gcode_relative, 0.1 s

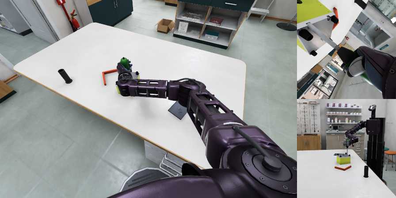R 664 -94 976, 70 -70 -14, 70 71 -8, 0, tips 12 37 100, 18 38 103, 5 28 99, -10 38 102, -24 40 91. Base. Head -18 54. Camera 120 -24 1408, 56 -18 -81, -31 -95 0

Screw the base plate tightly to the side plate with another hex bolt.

G4 P0
